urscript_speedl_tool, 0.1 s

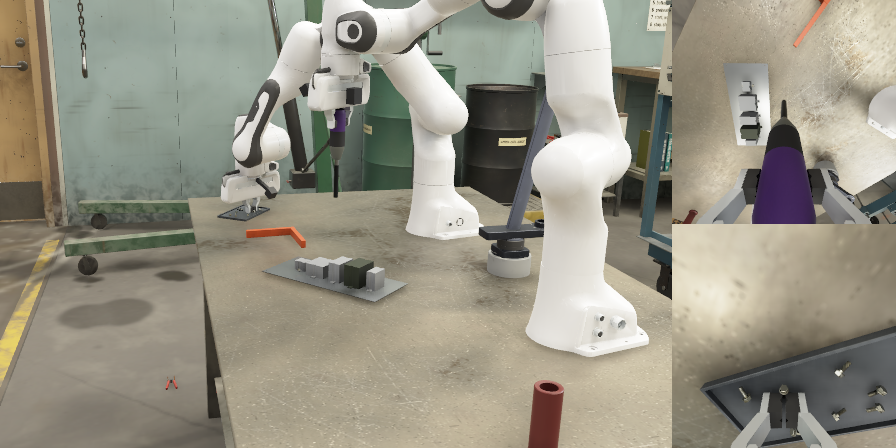R -246 570 2164, 0 100 3, -70 2 -71, 3. L 10 245 1728, -1 100 1, 58 0 82, 37. Camera 1346, 0 27 96, 100 -1 0

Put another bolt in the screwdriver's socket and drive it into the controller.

speedl(in_tool([0.000, 0.000, 0.000, 0.00, 0.00, 0.00]), a=5) # right
rq_move(235) # right
speedl(in_tool([0.000, 0.000, 0.000, 0.00, 0.00, 0.00]), a=5) # left
rq_move(255) # left
